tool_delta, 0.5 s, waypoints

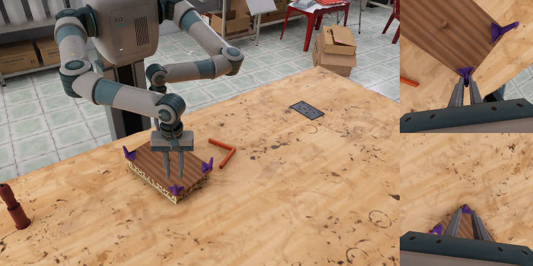R -86 760 751, -1 100 -1, -100 -1 -2, 30. L -168 828 1086, -2 100 1, -100 -2 -3, 14. Base. Camera 1684, 0 62 79, 100 0 0

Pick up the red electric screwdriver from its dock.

R500500500500500500500 L499499500500500500516 B500500500
